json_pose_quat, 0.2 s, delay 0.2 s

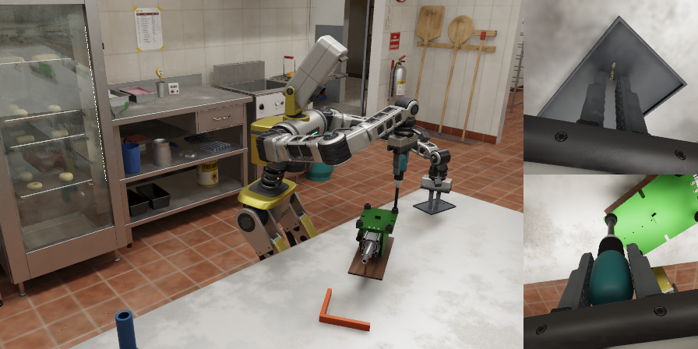R 468 -86 271, 0 0 -100, -27 -96 0, 35. L 538 260 15, 0 0 -100, -100 2 0, 12. Base. Camera 799 -1554 798, -47 81 -35, 86 51 -1
{"right": {"position": [0.468, -0.086, 0.271], "rotation": [0.000, -0.991, 0.136, -0.001], "gripper": 0.035}, "left": {"position": [0.538, 0.260, 0.015], "rotation": [0.001, -0.698, 0.716, -0.001], "gripper": 0.012}, "base": [0.000, 0.000, 0.000]}

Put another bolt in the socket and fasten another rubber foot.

{"right": {"position": [0.469, -0.086, 0.265], "rotation": [-0.001, -0.991, 0.136, 0.000], "gripper": 0.025}, "left": {"position": [0.538, 0.253, 0.014], "rotation": [0.002, -0.698, 0.716, -0.002], "gripper": 0.013}}
